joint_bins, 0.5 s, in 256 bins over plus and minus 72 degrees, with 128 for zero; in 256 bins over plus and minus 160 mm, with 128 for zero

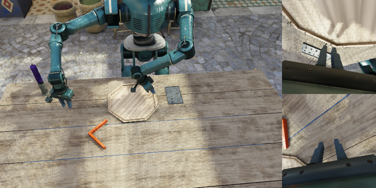R joints 82 65 -97 71 -88 76 26, 487 -493 111, 0 0 -100, -35 -94 0, 30. L joints 78 -5 -111 78 -95 98 13, 368 10 51, -9 50 -86, -96 -28 -6, 13. Torso joints 398. Base. Camera 1289 -153 1064, -66 6 -75, 9 100 0

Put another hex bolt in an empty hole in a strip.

128 128 128 128 128 128 128 69 129 183 140 172 113 82 103 58 128 128 128 128
